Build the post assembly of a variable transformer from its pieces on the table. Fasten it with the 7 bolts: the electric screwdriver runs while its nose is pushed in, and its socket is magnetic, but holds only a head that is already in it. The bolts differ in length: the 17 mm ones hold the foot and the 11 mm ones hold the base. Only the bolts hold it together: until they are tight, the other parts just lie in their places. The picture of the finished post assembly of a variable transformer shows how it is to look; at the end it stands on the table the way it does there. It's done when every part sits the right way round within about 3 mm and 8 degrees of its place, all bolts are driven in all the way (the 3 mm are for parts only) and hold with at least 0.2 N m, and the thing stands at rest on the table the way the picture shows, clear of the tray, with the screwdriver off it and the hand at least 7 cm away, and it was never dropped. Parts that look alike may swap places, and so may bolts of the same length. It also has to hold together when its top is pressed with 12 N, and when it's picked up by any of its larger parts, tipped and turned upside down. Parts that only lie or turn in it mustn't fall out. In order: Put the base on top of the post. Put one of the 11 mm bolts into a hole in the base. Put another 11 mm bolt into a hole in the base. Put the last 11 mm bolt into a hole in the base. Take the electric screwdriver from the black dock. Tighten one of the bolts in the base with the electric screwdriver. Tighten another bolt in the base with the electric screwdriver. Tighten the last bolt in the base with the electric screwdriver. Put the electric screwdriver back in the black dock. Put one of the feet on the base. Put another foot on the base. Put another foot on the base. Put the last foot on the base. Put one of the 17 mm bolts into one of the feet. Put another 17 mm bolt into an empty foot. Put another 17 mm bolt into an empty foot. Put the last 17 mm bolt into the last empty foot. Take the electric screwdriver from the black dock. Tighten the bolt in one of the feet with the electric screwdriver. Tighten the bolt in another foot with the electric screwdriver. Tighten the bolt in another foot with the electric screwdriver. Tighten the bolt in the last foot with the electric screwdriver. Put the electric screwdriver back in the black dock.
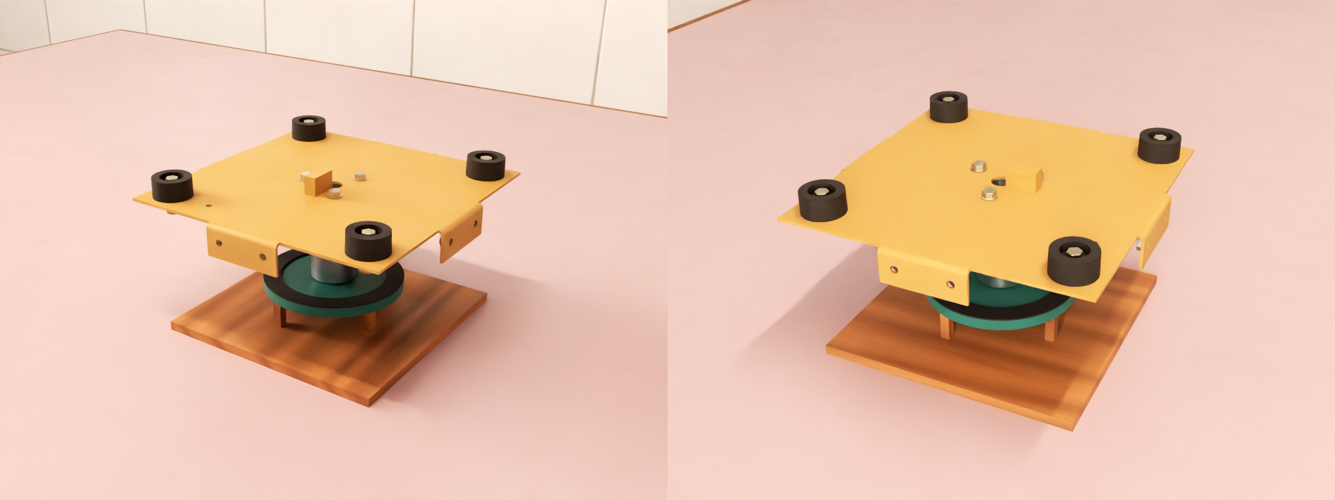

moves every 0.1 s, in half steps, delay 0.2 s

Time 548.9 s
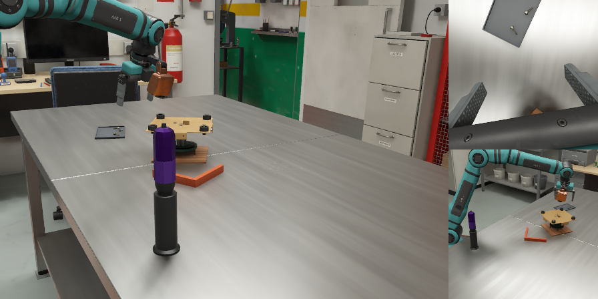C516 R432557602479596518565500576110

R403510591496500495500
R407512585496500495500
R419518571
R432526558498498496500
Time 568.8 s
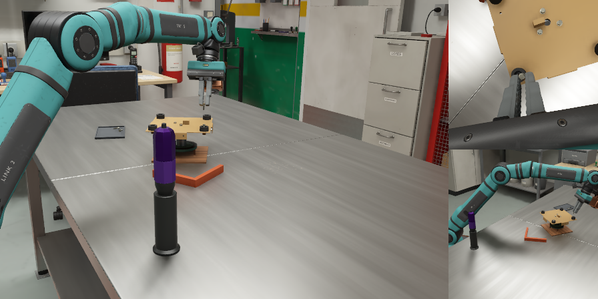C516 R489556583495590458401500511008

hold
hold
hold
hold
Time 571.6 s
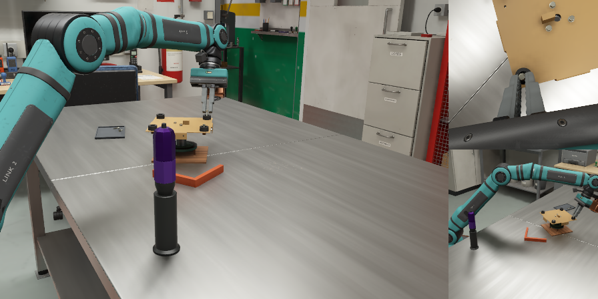C516 R491560583496590456400500509008

hold
hold
hold
hold
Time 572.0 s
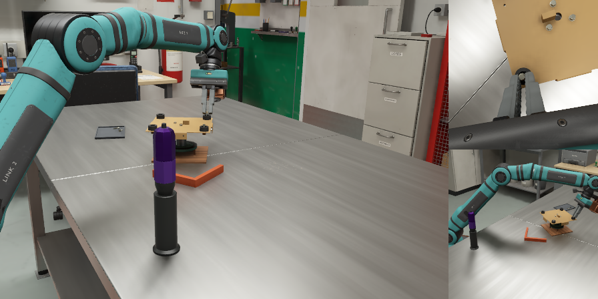C516 R491561583496590456400500509008

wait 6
R499498497500500500514
R499498497500500500505
hold
hold
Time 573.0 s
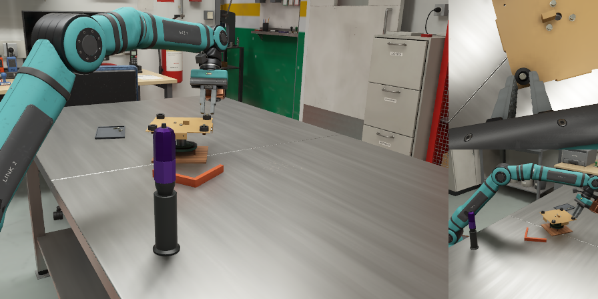C516 R491561583496590456400500509022

hold
hold
hold
hold
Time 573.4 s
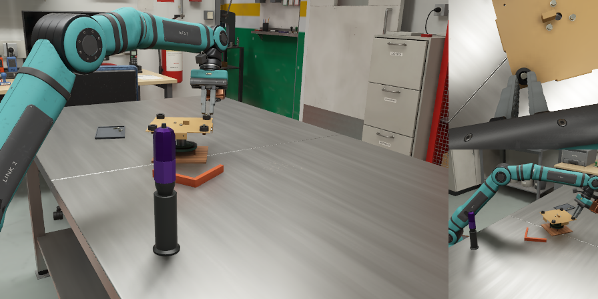C516 R491561583496590456400500509013

hold
hold
hold
hold
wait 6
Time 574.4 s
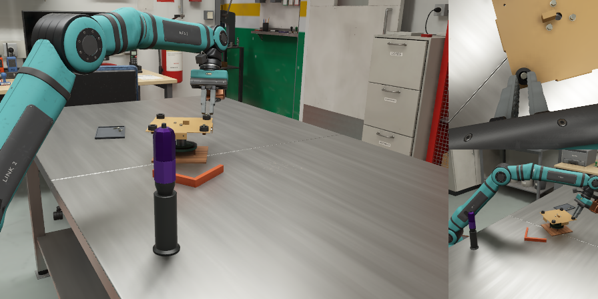C516 R491561583496590456400500509013

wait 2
R498490499
R498480499
R496468499
R493458500503496499500
R484454506506492499500
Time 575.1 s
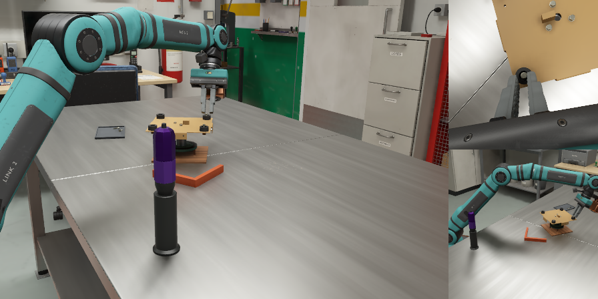C516 R491560583496590456400500509013

R473456515510484499500
R459466525516478498500
R446482534522470500500
R436494539526464501500
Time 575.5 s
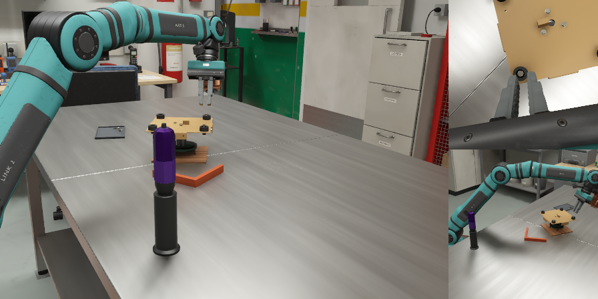C516 R488554584498591459400500505013

R428504543529460503500
R425510546530458506500
R425512546530458506500
R425512546529456507500
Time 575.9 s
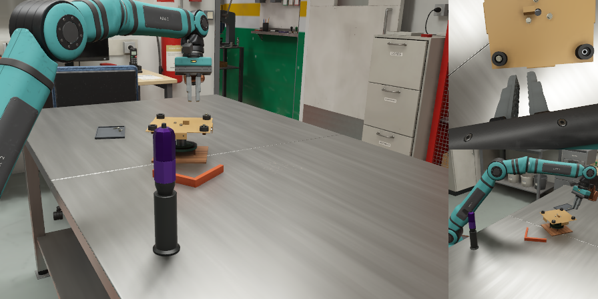C516 R479554591504596471401500486013

R425512546529456510500
R427512545528456512500
R425512544530458513500
R427514545529458515500
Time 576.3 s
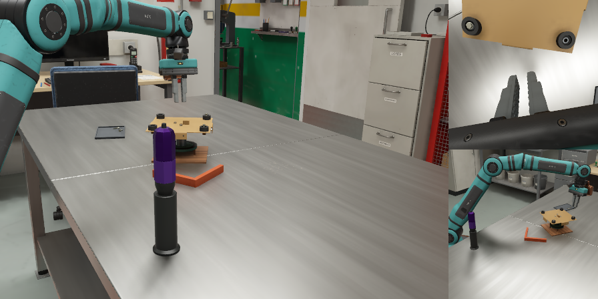C516 R468556598505599486407500464013

R427514545528458516500
R427514545527456518500
R427514545525456520500
R428512543524456521500
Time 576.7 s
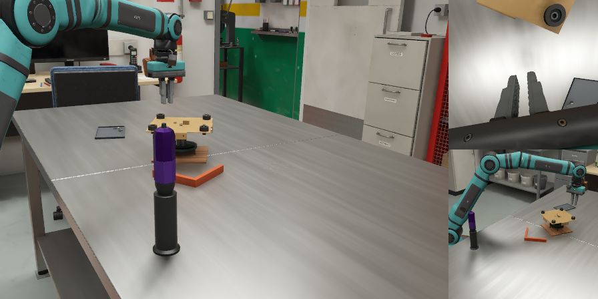C516 R457558605499600501417500444013

R428510543522458522500
R428510543522458522500
R427514545520458523500
R427514545519456525500
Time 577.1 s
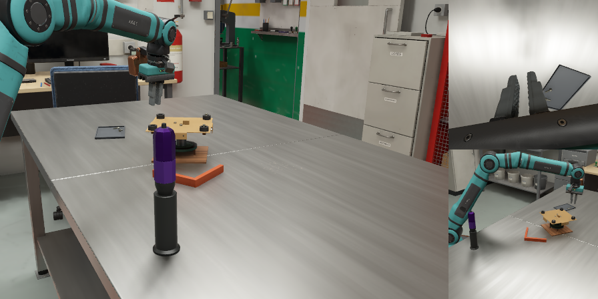C516 R446561612488599511432500427013

R427514545517456526500
R427514545515456527500
R426514542513458528500
R426516542512458529500
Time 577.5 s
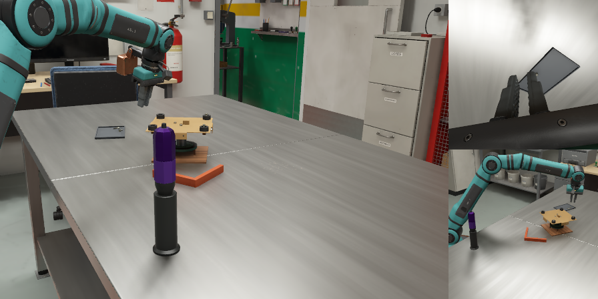C516 R435563619472595516450500413013

R428516543510458531500
R430518542510458531500
R433520539508458534500
R440526532507462536500
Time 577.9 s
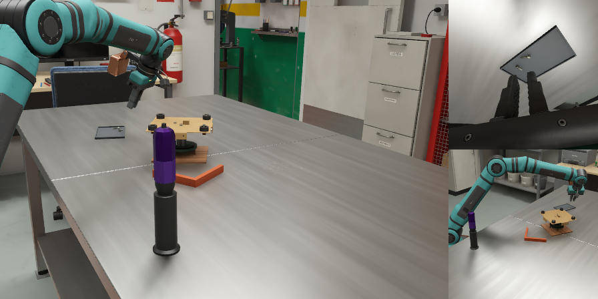C516 R424566626455589513471500404013

R448534528505464539500
R459540521504470541500
R467544517503474543500
R475546512501478542500
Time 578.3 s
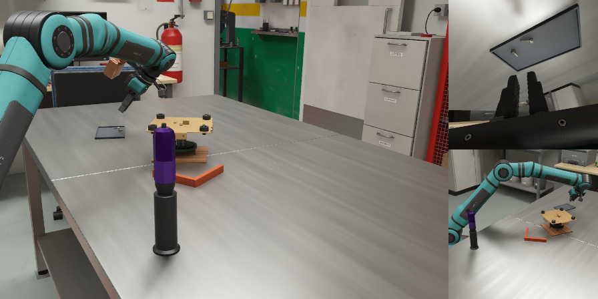C516 R415571631438578505491500400013

R480542508500482539500
R485538504500486532500
R490532501500490522500
R494526498
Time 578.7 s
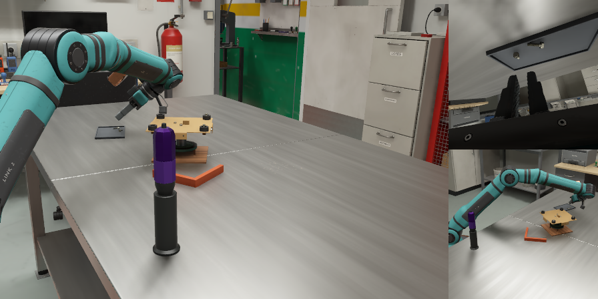C516 R411578634423564498503500400013

hold
R498506499
R498502499499500502500
hold
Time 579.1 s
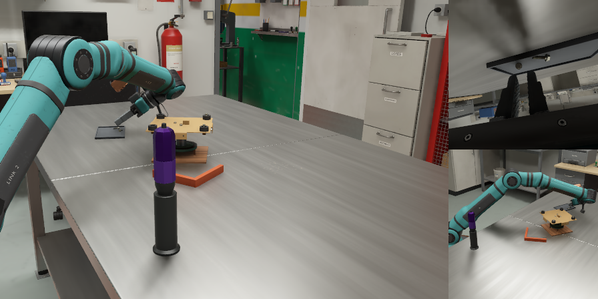C516 R410582634419558495506500400013

hold
hold
R499496497
hold
hold
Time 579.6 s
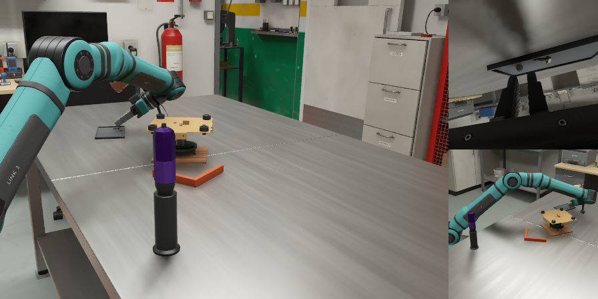C516 R410583634418558495506499400013

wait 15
R498500499
R498506499
R497510501
R497512501
R498510499
R498508499
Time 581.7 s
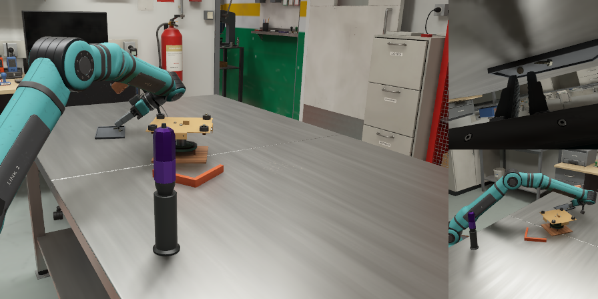C516 R410584634418558495506499400013

R498506499
R498504499
R498502499
R499496497
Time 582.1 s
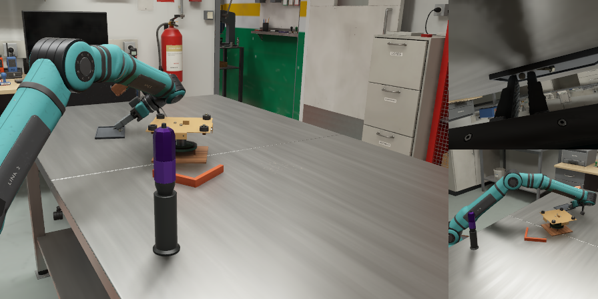C516 R410586634418557495506499400013

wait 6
R498496499500500500487
hold
hold
hold
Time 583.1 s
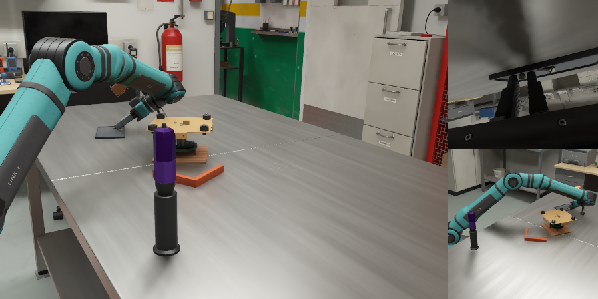C516 R410586634418558495506499400012

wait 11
R499488497
R499478497
R501464496502500497500
R501454496502500494500
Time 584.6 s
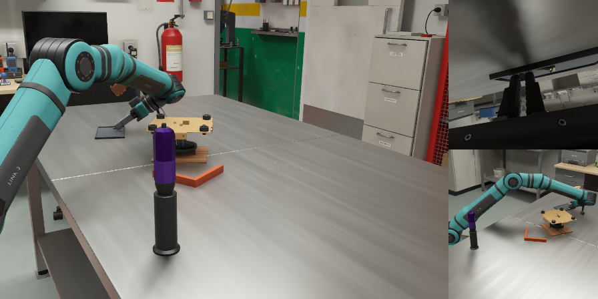C516 R410585634418557495506499400008

R501450491502500487500
R503452488501500477500
R506450480503500466500
R509446472505500457500
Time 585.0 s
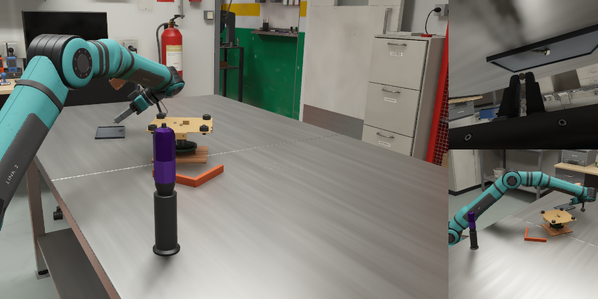C516 R410580634421560495506500400008

R517446461504500452500
R527448446503500449500
R537452426502500446500
R546454406504500447500
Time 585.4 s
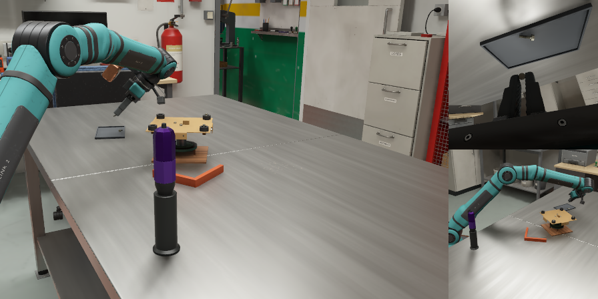C516 R412572630435576496506500400008

R553456389504500447500
R558460378503500449500
R560464372503500449500
R560466367502500451500
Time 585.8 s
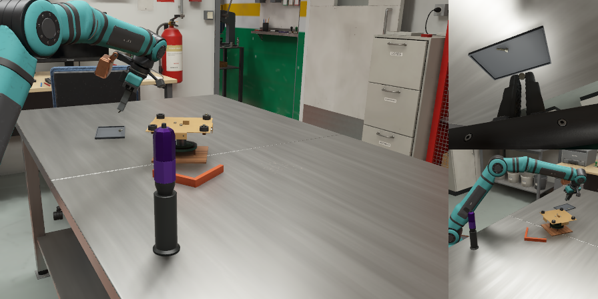C516 R419566617457590498506500400008

R562468365502500451500
R563468367502500451500
R567470369502500451500
R567470369502500451500
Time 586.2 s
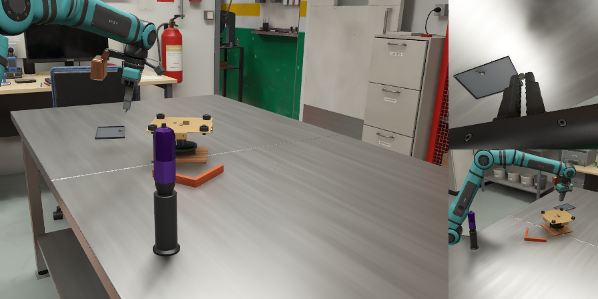C516 R428561597482598500506501400008

R567472369502500451500
R564474369503500449500
R563474371502500451500
R562474373502500451500
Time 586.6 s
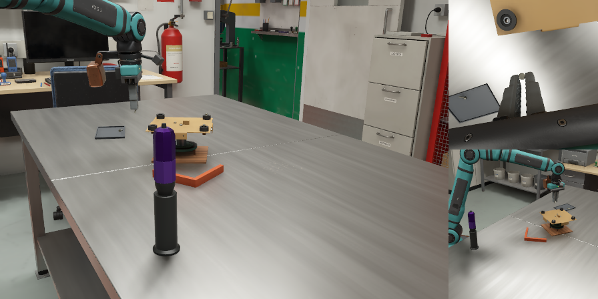C516 R438557578507600501506501400008

R558476382501502455500
R554482391501502460500
R543496408501502467500
R535512422501500477500
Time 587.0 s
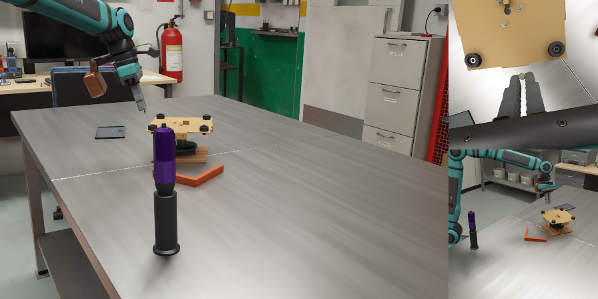C516 R447554560531595502506501400008

R525524445500500486500
R516528465
R508522481
hold
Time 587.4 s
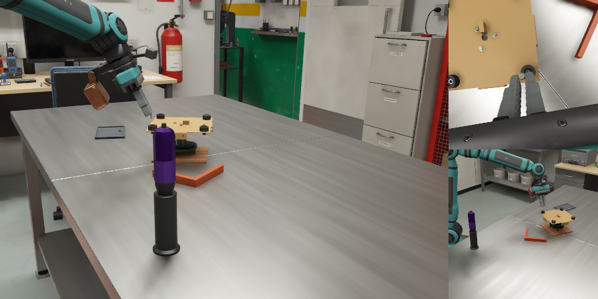C516 R453556549543590503506500400008

R501504496
hold
hold
hold
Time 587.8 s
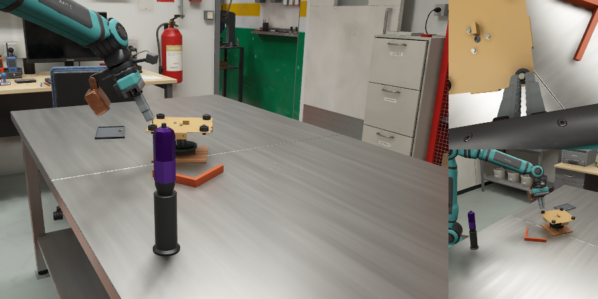C516 R453558547544590502506500400008

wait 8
R499498497
R498502499
R498508499
R497510501
R498508499
hold
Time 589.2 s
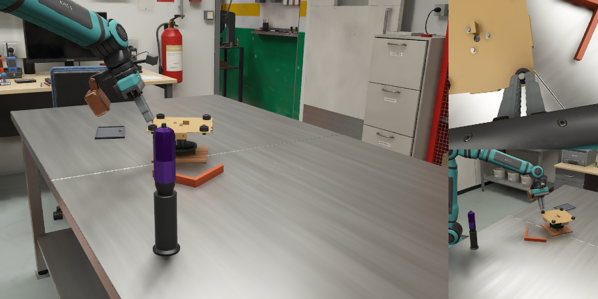C516 R453559547544590502505500400008

hold
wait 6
R498500499
hold
R498502499
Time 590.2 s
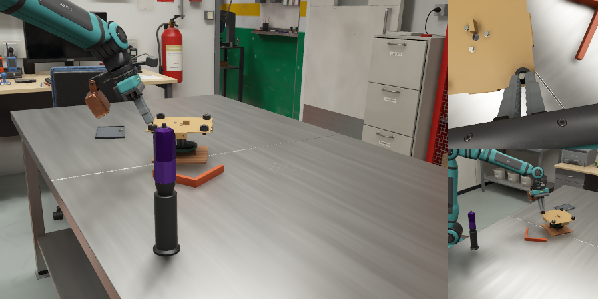C516 R453560548544590502505500400008

R499502497
R499504497
hold
hold
